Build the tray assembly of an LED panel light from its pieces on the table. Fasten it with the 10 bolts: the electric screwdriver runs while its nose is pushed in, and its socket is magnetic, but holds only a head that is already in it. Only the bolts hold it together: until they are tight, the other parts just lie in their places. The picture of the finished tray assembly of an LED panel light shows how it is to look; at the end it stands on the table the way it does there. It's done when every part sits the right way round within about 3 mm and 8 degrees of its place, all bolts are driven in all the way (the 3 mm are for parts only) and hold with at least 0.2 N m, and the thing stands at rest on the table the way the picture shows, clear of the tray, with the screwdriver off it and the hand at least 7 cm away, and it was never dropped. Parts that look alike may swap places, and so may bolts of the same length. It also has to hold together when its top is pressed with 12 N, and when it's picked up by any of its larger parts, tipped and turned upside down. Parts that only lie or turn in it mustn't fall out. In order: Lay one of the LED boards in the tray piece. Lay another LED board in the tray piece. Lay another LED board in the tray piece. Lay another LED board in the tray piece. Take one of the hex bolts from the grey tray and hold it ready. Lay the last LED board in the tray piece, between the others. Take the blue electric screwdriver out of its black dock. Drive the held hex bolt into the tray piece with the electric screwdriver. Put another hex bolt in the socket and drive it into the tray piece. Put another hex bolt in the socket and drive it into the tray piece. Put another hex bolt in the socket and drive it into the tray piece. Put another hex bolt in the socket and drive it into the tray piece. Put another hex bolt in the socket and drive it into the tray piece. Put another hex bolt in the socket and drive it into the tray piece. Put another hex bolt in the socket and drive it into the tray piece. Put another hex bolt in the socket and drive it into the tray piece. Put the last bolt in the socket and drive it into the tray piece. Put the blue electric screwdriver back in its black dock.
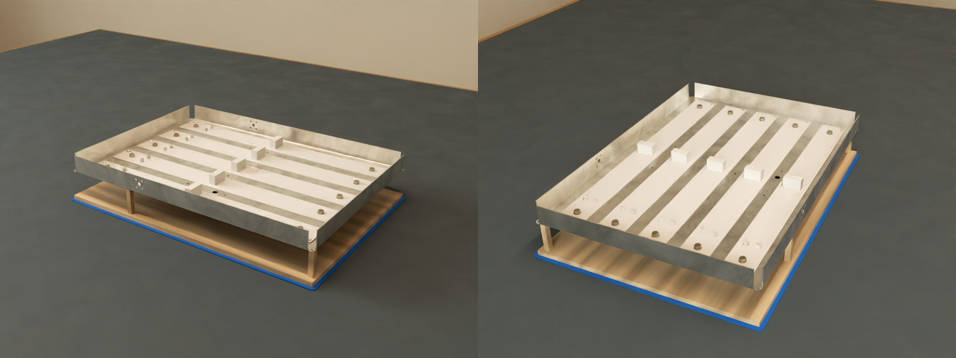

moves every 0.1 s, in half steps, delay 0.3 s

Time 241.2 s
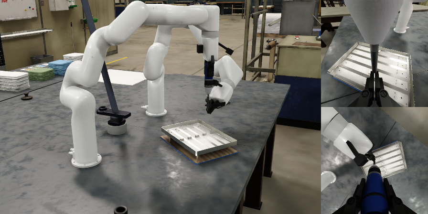C518 R552584625500600500527500404038e452537592 L555630628443548433424500565002e519531709

R500498500500476500500
R498498500500510500500
R498498500500526500500
hold
hold
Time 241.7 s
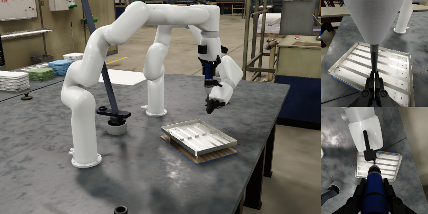C518 R552584625500600500556500417038e453536591 L555631628443548433424500565002e519531709

hold
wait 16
L500502500500500500514
L500502500500500500505
hold
hold
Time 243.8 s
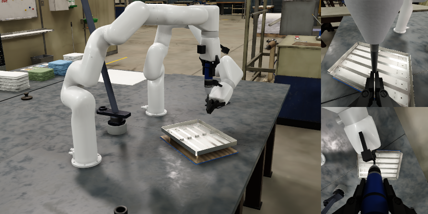C518 R552584625500600500549500413038e452536591 L555631628443548433424500565002e519531709

hold
hold
hold
hold
hold
